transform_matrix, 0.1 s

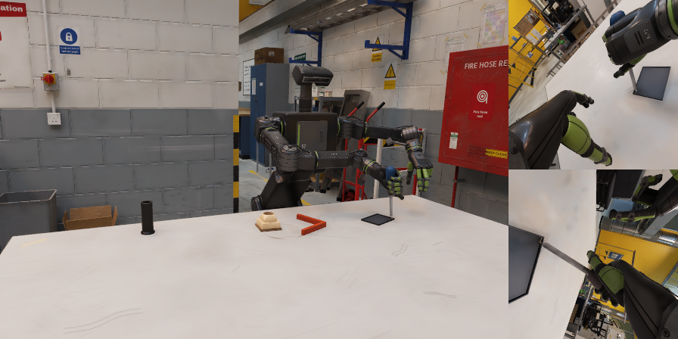R 597 76 121, 79 -39 -47, 46 89 2, 0, tips 65 96 79, 21 44 87, 5 39 82, -11 36 77, -29 44 74. L 500 268 122, -1 0 -100, -97 26 1, 96, tips 15 11 123, 23 -104 125, 6 -104 125, -10 -40 66, -21 -40 60. Base. Camera 1670 -855 468, -92 33 -19, 34 94 1
right matrix: -0.414 0.456 0.788 0.597 0.230 0.890 -0.394 0.076 -0.881 0.018 -0.473 0.121; gripper: 0.000; thumb: 0.065 0.096 0.079; index: 0.021 0.044 0.087; middle: 0.005 0.039 0.082; ring: -0.011 0.036 0.077; little: -0.029 0.044 0.074
left matrix: -0.260 -0.966 -0.005 0.500 -0.966 0.259 0.004 0.268 -0.002 0.006 -1.000 0.122; gripper: 0.096; thumb: 0.015 0.011 0.123; index: 0.023 -0.104 0.125; middle: 0.006 -0.104 0.125; ring: -0.010 -0.040 0.066; little: -0.021 -0.040 0.060
base: 0.000 0.000 0.000

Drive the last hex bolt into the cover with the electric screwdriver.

right matrix: -0.450 0.534 0.716 0.598 0.356 0.842 -0.405 0.058 -0.819 0.073 -0.569 0.111; thumb: 0.063 0.096 0.080; index: 0.021 0.043 0.082; middle: 0.005 0.040 0.076; ring: -0.012 0.037 0.071; little: -0.029 0.044 0.072
left matrix: -0.259 -0.966 -0.005 0.500 -0.966 0.259 0.005 0.268 -0.003 0.006 -1.000 0.122; index: 0.024 -0.104 0.125; middle: 0.006 -0.105 0.125
